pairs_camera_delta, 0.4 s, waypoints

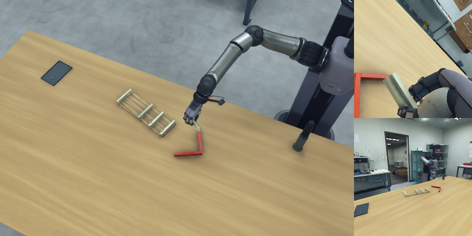R 73 16 1649, 1 54 84, -70 61 -38, 11, tips 12 27 104, 17 51 105, 4 49 105, -10 46 102. Base. Camera 1552, -1 -53 -85

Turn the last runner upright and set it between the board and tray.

position x=-1 y=-1 z=+1 rotation rx=-0.1 ry=+0.1 rz=+0.0 grip=-11 thumb thumb_x=-2 thumb_y=+10 thumb_z=-3 index index_x=+0 index_y=-4 index_z=-1 middle middle_x=+0 middle_y=-2 middle_z=-1 ring ring_x=+0 ring_y=-1 ring_z=-1 | base forward=-13 left=-60 turn_left=+0.0
